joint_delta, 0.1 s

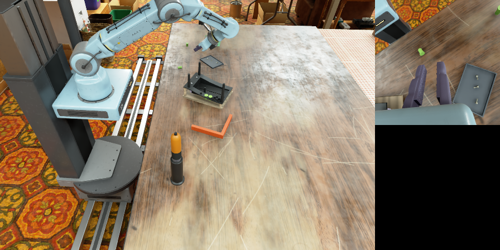R joints -9 56 23 71 -20 111 9, 522 276 871, -71 26 -66, 36 93 -1, 19. Torso joints 429. Base. Camera 550 -967 1508, -5 72 -69, 100 7 0

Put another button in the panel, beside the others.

R480515518498377560386509
